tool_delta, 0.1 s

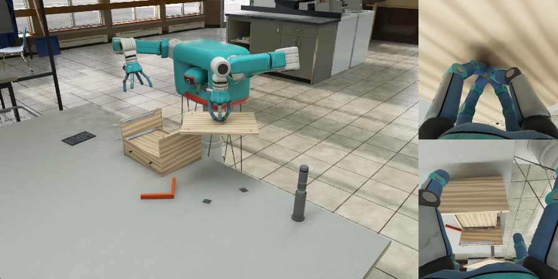R -367 547 1779, 18 96 -20, 98 -20 -4, 123, tips 0 -68 123, 96 0 109, 0 68 123, -96 0 109. L 43 555 1375, 0 100 0, 4 0 100, 0, tips 0 5 123, 12 0 122, 0 -8 122, -10 0 122. Base. Camera 1588, 0 43 90, 100 0 0

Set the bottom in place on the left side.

R493504502500500497501t500499500i500500500m500500500r499500499 L487503498499499497500t500486491i481504489m499516490r522504486 B536497556
